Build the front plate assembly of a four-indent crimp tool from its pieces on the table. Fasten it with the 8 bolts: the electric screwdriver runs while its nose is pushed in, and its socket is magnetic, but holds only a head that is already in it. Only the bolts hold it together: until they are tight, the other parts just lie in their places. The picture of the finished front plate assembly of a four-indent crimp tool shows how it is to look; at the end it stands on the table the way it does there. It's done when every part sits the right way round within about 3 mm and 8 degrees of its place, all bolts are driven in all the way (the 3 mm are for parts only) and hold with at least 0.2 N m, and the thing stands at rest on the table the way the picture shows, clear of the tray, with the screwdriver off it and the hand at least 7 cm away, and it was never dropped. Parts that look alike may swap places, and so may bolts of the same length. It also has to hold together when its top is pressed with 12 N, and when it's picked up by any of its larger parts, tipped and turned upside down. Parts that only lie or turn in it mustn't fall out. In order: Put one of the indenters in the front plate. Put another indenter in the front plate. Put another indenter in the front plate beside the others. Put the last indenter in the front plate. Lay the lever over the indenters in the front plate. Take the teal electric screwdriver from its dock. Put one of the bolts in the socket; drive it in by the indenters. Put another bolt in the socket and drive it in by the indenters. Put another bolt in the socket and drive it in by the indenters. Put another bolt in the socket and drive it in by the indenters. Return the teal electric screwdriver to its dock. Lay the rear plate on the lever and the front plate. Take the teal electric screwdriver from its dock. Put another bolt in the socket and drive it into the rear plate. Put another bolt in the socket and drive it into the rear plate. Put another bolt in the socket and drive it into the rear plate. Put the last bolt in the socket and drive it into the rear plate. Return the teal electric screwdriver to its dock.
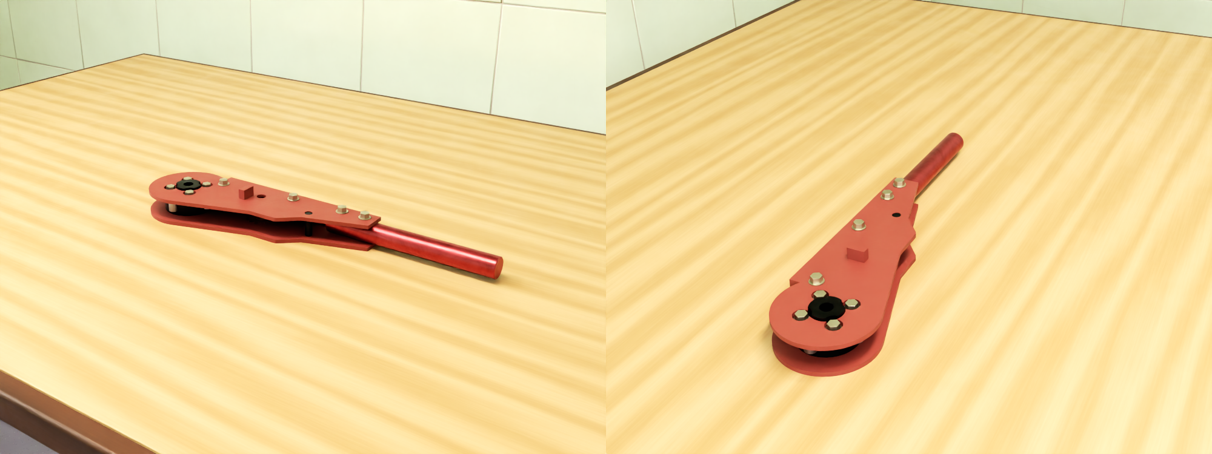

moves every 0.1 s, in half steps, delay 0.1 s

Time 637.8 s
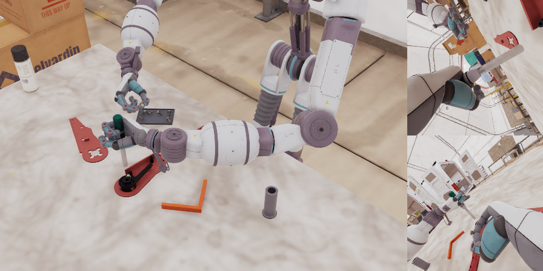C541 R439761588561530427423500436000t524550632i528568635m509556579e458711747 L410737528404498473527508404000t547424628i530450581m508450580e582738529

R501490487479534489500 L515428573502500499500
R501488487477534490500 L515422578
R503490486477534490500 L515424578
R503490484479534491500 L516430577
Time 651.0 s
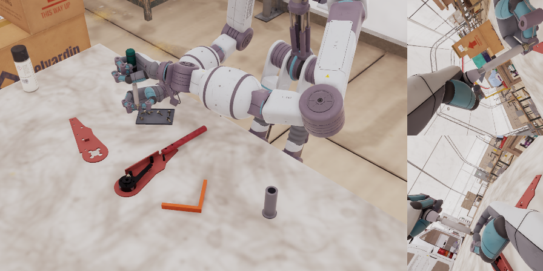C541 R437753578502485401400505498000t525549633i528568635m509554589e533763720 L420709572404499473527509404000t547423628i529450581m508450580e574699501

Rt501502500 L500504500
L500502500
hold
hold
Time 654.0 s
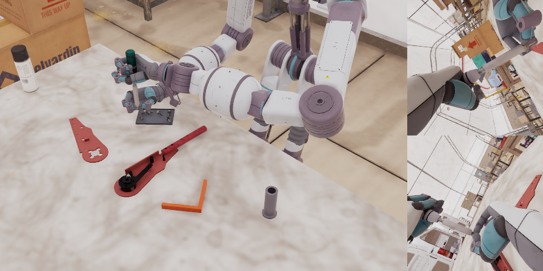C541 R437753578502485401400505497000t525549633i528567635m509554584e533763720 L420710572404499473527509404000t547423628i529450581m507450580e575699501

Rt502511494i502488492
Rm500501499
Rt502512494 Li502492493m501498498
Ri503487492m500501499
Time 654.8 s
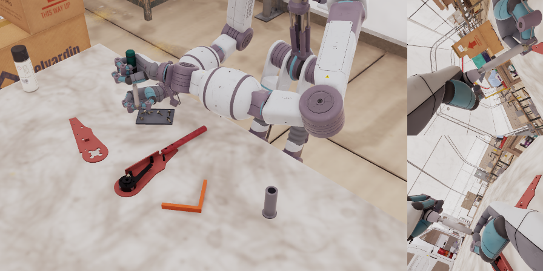C541 R437753578502485401400505497000t525550633i528567635m509555582e533763720 L420710572404499473527509404000t547423628i530450581m508450580e575699501

Rt503515492m500500499
Ri503484489m500500499 Li501492493
Rt503516491m500500499
Ri503483489m500500499
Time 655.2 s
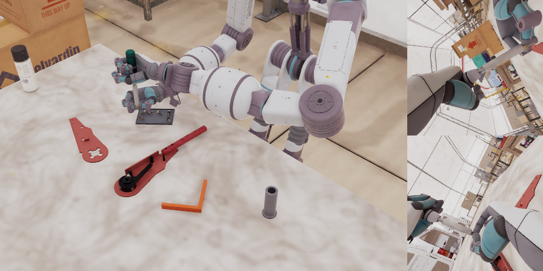C541 R437753578502485401400505497000t525550633i528567635m509555581e533763720 L420710572404499473527509404000t547423628i530450581m508450580e575699501

Rt503517490i503483488m500500499
Ri504482488
Rt503518490m500501499
Rm500501499 L500496500
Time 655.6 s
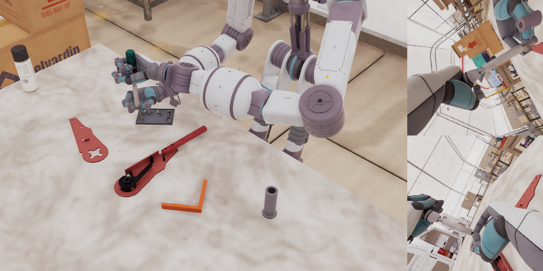C541 R437753578502485401400505497000t525550633i527567635m509555580e533763720 L420710572404499473527509404000t547423628i530450581m508450580e575699501

L500492500
Rm500500499 L500488500
Lm500498497
hold
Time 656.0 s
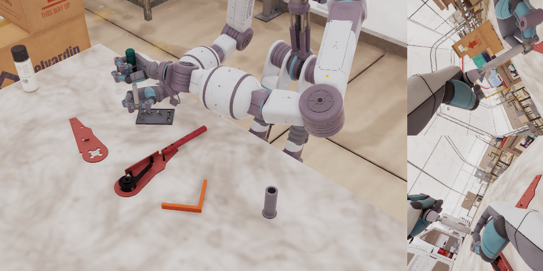C541 R437753578502485401400505497000t525550633i527567635m509556579e533763720 L419708572404499473527509404000t547423628i530450581m508450580e574698500

hold
L500498500
hold
Li500492493
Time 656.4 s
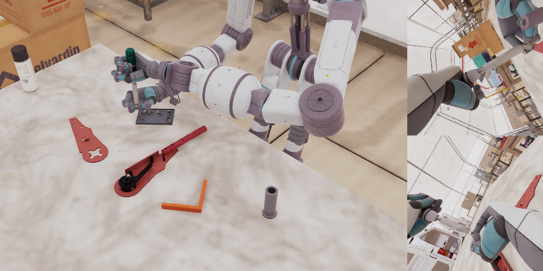C541 R437753578502485401400505497000t525550633i527567635m509556579e533763720 L419708572404499473527509404000t547423628i530450581m508450580e574698500

hold
Ri504482487 Lm500497498
hold
hold
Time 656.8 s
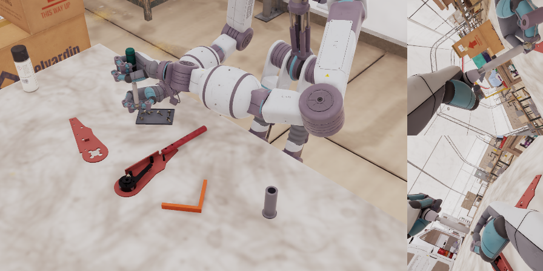C541 R437753578502485401400505497000t525550633i528567635m509556579e533763720 L419708572404499473527509404000t547423628i529450581m508450580e574698500

hold
Li502492493
hold
hold
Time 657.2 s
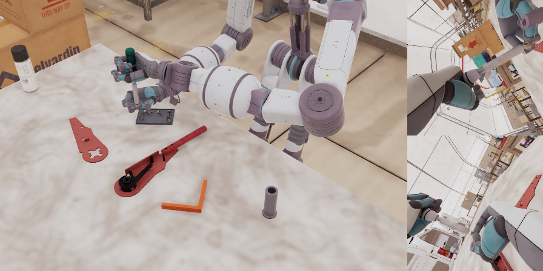C541 R437753578502485401400505497000t525550633i528568635m509556579e533763720 L419708572404499473527509404000t547423628i530450581m508450580e574698500

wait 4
Lm500498497
hold
hold
Li501491494
Lm500498498
hold
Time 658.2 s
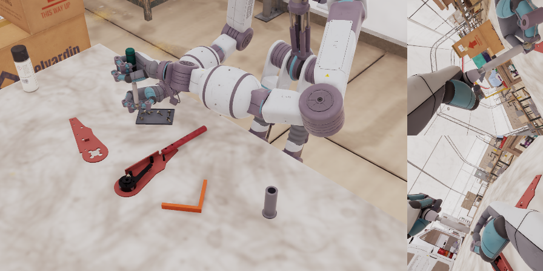C541 R437753578502485401400505497000t525550633i528568635m509556579e533763720 L419708572404499473527509404000t547423628i530450581m508450580e574698500

hold
hold
hold
hold
hold
hold
Li501492493
hold
hold
hold
hold
hold
hold
hold
hold
hold
hold
hold
hold
hold
hold
hold
hold
hold
hold
hold
hold
hold
hold
hold
hold
hold
hold
Lm500498498
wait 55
Lm500499498
hold
hold
hold
hold
hold
hold
Rt504517490 Lm500498498
hold
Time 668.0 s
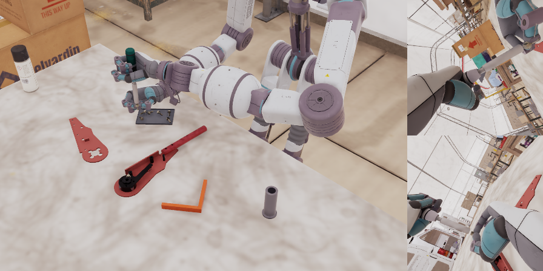C541 R437753578502485401400505497000t525550633i528567635m509556579e533763720 L419708572404499473527509404000t547423628i530450581m508450580e574698500

hold
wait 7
L501500497
L503502497
L501504497
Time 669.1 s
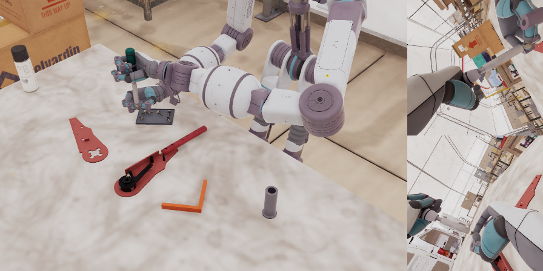C541 R437753578502485401400505498000t525550633i528567635m509556579e533763720 L420708572404499473527509404000t547423628i530450581m508450580e574698500

L500504500
L500504500
L500504500
L499502498
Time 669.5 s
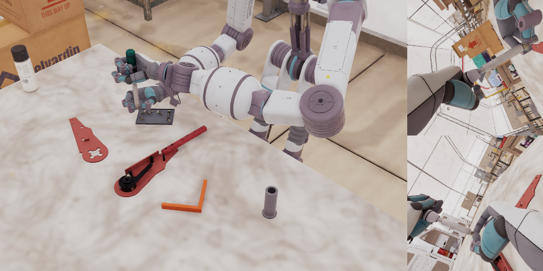C541 R437753578502485401400505497000t525550633i528567635m509556579e533763720 L420710571404499473527509404000t547423628i530450581m508450580e575699501

L499502498
L499502498
L500504500
hold
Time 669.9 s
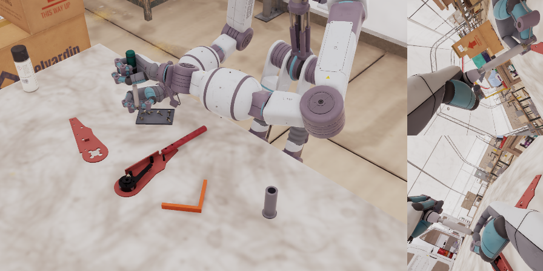C541 R437753578502485401400505498000t525550633i528567635m509556579e533763720 L420710571404499473527509404000t547423628i530450581m508450580e575700501

hold
hold
hold
hold
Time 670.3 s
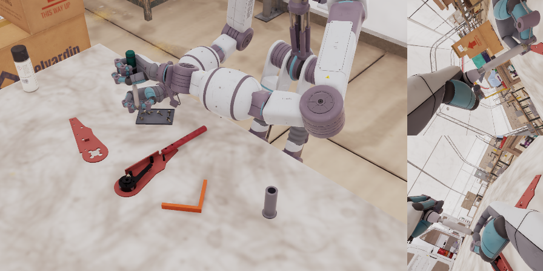C541 R437753578502485401400505498000t525550633i528567635m509556579e533763720 L420710571404500473527509404000t547423628i530450581m508450580e575699501

hold
Lm500497498
hold
hold
Lm500498498
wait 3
Rt503517491
hold
hold
Ri504481486
Lm500498497
hold
hold
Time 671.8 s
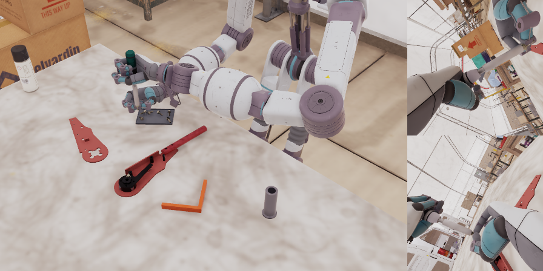C541 R437753578502485401400505497000t525550633i528568635m509556579e533763720 L420710571404500473527509404000t547423628i530450581m508450580e575699501

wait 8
Lm501498498
hold
hold
hold
Lm500498498
hold
hold
hold
hold
hold
hold
Lm499498498
hold
hold
L500502500
L500504500
L502506499i502492493
L503504501499500503500m501498498
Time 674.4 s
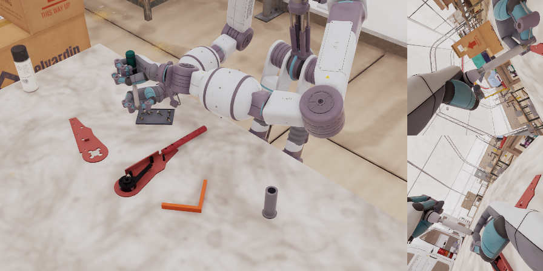C541 R437753578502485401400505498000t525550633i528568635m509556579e533763720 L419711571404500473527509404000t547423628i530450581m507450580e575700501

L501504502
L501504502
L500504500
Rt503516491
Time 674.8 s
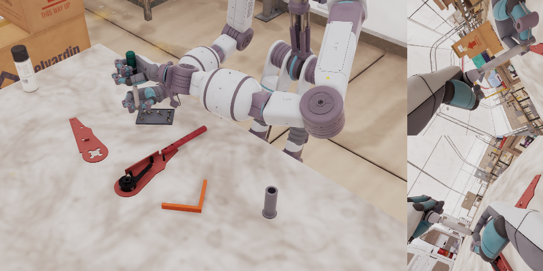C541 R437753578502485401400505498000t525550633i528568635m509556579e533763720 L420711571404500473527509404000t547423628i530450580m508450580e575700501

L502506499
hold
hold
Li501492494
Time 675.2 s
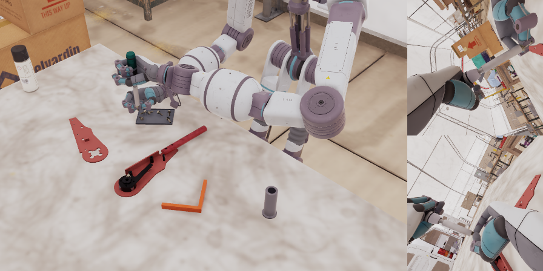C541 R437753578502485401400505498000t525550633i528568635m509556579e533763720 L420711571404500473527509404000t547423628i530450580m508450580e575700501

hold
L501506502
hold
L501506502
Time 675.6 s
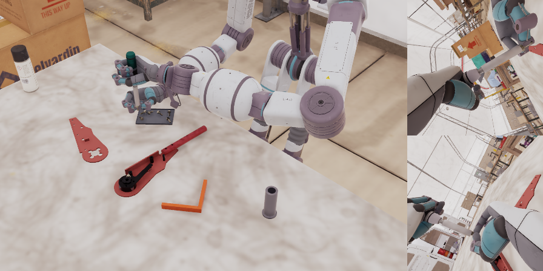C541 R437753578502485401400505498000t525550633i528568635m509556579e533763720 L420712571404500473527509404000t547423628i530450580m508450580e575700501

L500506500m499499498
Li501492494
Rt503515492 L501506502
Rt503513493i504483487 L501506502
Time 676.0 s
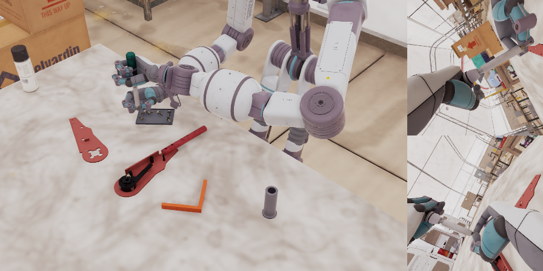C541 R437753578502485401400505498000t525550633i528568636m509556579e533763720 L420712571404501473527510404000t547423627i530450580m507450580e575700501

Rt502511495i503485489m500500501
Rt502509496i503487491m500499502 L501506502
Rt502508497i503488492m500499503 Lm501498499
Rm500499503
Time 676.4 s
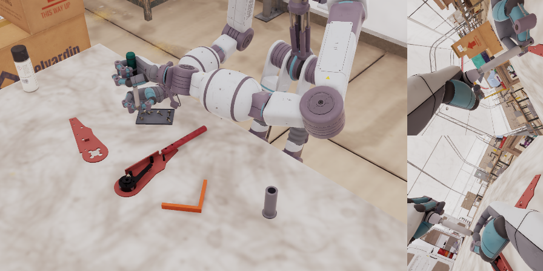C541 R437754578501485401400505498000t525550633i529568636m509555580e534763720 L419712571404501473527510404000t547423627i530450580m507450580e575700501

Rt501506497i500489492 Li501491494
Rt501509494i494494496m500500502
Rt503510494i496493496 L501506502
Rt507508496i502494496
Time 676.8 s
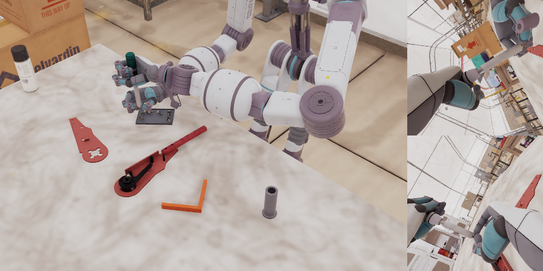C541 R437753578502484401400505497000t520549633i528567635m509555583e533763720 L420712571404501473527510404000t547423627i529449580m508450580e575700501

Rt506504498i501496498m500500502 Lm500499498
Rt506503499i501498499m500500503
Ri500498499m500500503
Rm500500503
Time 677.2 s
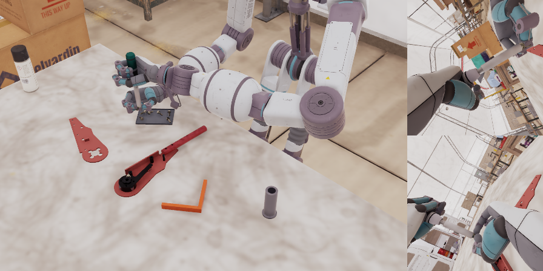C541 R437753578502485401400505497000t520549633i528567635m509555586e533763720 L420712571404501473527509404000t547423627i529449580m508450580e575701501

hold
hold
hold
hold
Lm500500498
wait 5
Li502491494
hold
hold
hold
hold
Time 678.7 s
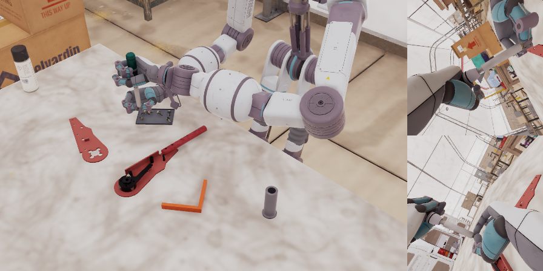C541 R437753578502485401400505497000t520549633i528567635m509555588e533763720 L420712571404501473527509404000t547423627i530449580m508450580e575701501

Rt506503499
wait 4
Ri500497498
hold
Lm500499498
hold
hold
hold
Li501491495
hold
hold
Lt499497499
hold
hold
L500500500
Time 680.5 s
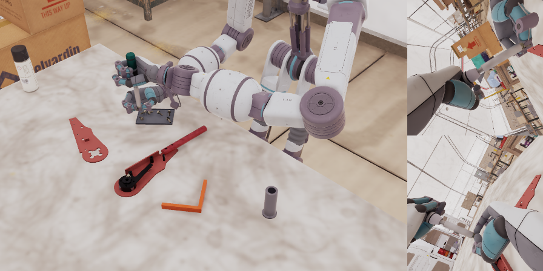C541 R437753578502485401400505497000t520549633i528568635m509555588e533763720 L420712571404501473527509404000t547423628i530449580m507450580e575701501

L500494500
L501490502i501491494
L501486502499500503500m501499499
L501486502
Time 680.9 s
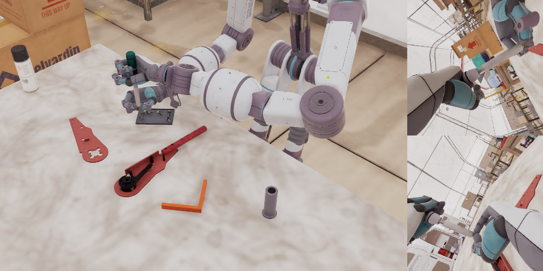C541 R437753578502484401400505497000t522549633i527568635m509555588e533763720 L420711571404500473527509404000t547423628i530449580m508450580e575700501

L501484502
Ri501496498 L503488501
Rt500504498i501495497
Rt500505498
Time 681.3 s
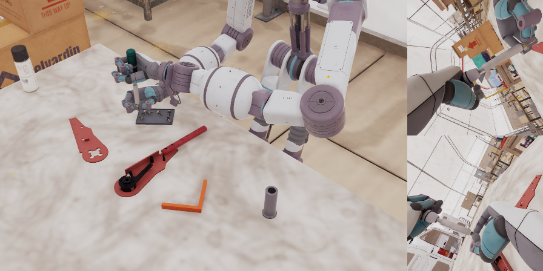C541 R437753578502485401400505497000t525548633i528568635m509555588e533763720 L420709571404499473527509404000t547423628i530449580m508450580e575699500

Ri501494497m500500499 Lm499499498
Rt500506497i501493496
hold
Rt500507497i502492496m500500499
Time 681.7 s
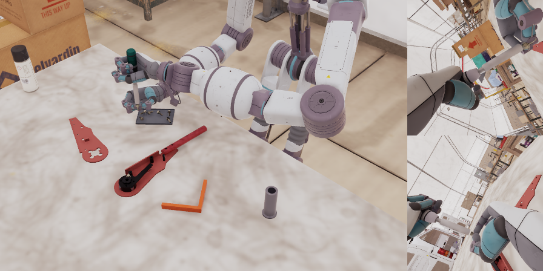C541 R437753578502485401400505497000t525549633i527568635m509555587e533763720 L420709571404499473527509404000t547423628i530449580m507450580e575699500

Ri502492495 Lm500499499
Rt500508496i502491495m500500498 L500500500501500497500
hold
Rt500509495i501490494 L500498500
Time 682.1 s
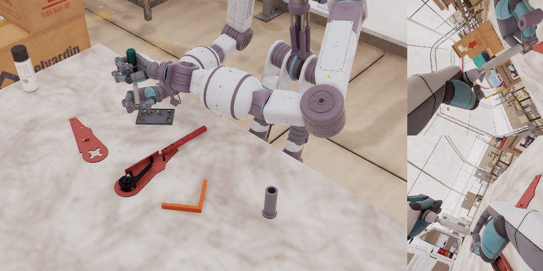C541 R437753578502485401400505497000t525549633i528568635m509555585e533763720 L420709571404499473527509404000t547423628i530449580m507450580e575698500

Li501492494
Rt500510495i502489493m500500499
hold
Rt501511494i503488492
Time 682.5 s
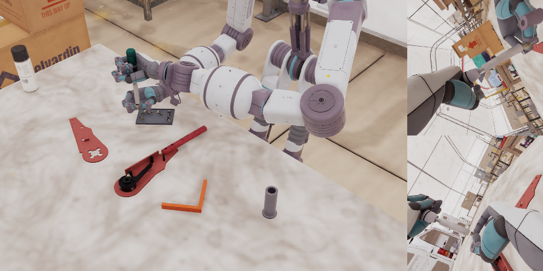C541 R437753578502485401400505497000t524549633i527568635m509555584e533763720 L420709571404499473527509404000t547423628i530449580m507450580e575698500

Rm500500499
Rt501512494i502487492
Ri498489493m500500498
Rt502513493i497489493
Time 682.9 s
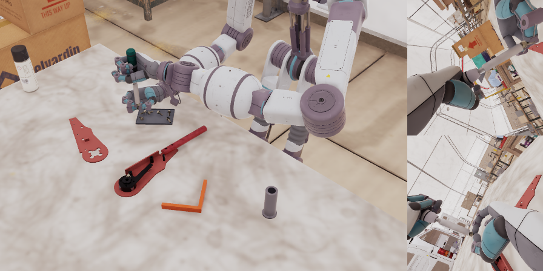C541 R437753578502485401400505497000t522549633i532567635m509555583e533763720 L420709571404499473527509404000t547423628i530449580m507450580e575698500

Rt503513493i498488492
Rt504513493i500486491
Rt505514493i501485490m500500499
Ri498488492 Lm501499499
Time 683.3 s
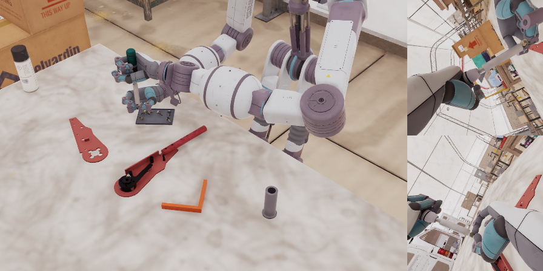C541 R437753578502485401400505497000t520550633i530566635m509555582e533763720 L420709571404499473527509404000t547423628i530449580m507450580e575698500

Rt506510495i500489493
Rt506507497i500491495m500500501
Rt506505498i500494496m499500502
Rt506502499i501496497m499500504 Li502492493
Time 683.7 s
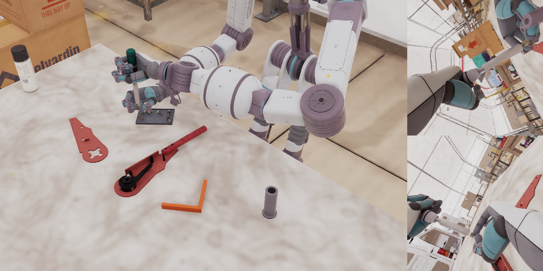C541 R437753578502485401400505497000t520549633i528567636m509555582e533763720 L420709571404499473527509404000t547423628i530449580m508450580e575698500

Rt504503499i501495497m500500504
Rt503504499 Lm499499499
Rt502505498i501494496m500500502
Rt502506498
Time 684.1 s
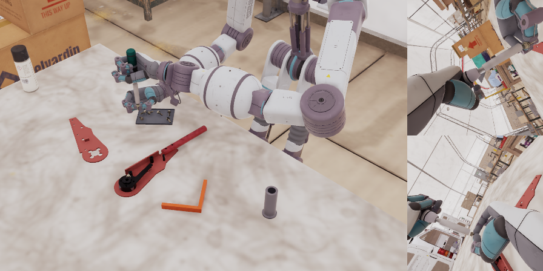C541 R437753578502485401400505497000t523548634i528567636m509555586e533763720 L420709571404499473527509404000t548423628i530449580m508450580e575698500

Ri502493495 Li501492494
Rt502507497i502492495
Rm500500499
Rt501508497 Li500492494
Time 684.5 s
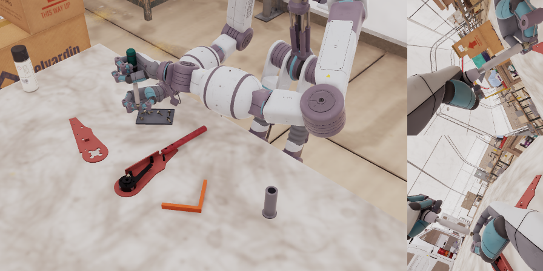C541 R437753578502485401400505497000t523549634i528567636m509555587e533763720 L420709571404499473527509404000t547423628i530449580m507450580e575698500

Rt501508496i501491494
Rm500500499
Rt501509496i501490494 Lm500499498
Ri502489493m500500499
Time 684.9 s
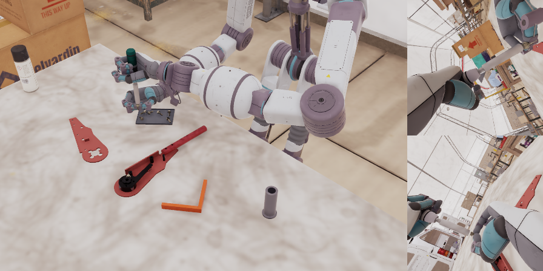C541 R437753578502485401400505497000t523549633i528567636m509555585e533763720 L420709571404499473527509404000t547423628i529449580m507450580e575698500

hold
Rm500500499
hold
hold
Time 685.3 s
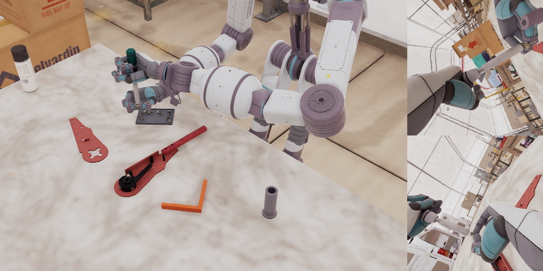C541 R437753578502485401400505497000t523549634i528567636m509555584e533763720 L420709571404499473527509404000t547423628i529449580m508450580e575698500

hold
Lm501499499
hold
Li502492494
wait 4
Lm499499499
hold
Li500491494
hold
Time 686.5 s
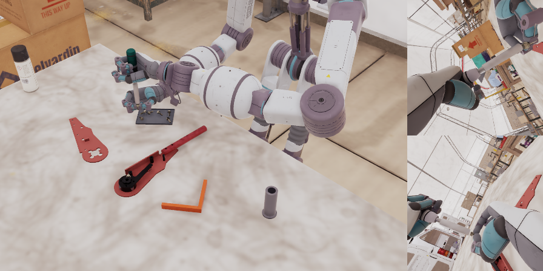C541 R437753578502485401400505497000t523549634i528567636m509555584e533763720 L420709571404499473527509404000t547423628i530449580m507450580e575698500

hold
Rt501509496
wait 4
Li502492494
hold
